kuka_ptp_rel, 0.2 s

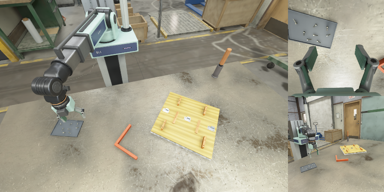R joints 22 89 76 76 1 -90 -20, 619 -226 101, 0 1 -100, 3 100 1, 80. Torso joints 605. Base. Camera 1029 27 670, -61 16 -77, 26 96 -1

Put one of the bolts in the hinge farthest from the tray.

PTP_REL {A1 3.11, A2 -0.41, A3 3.8, A4 3.9, A5 0.02, A6 -0.10, A7 4.59}
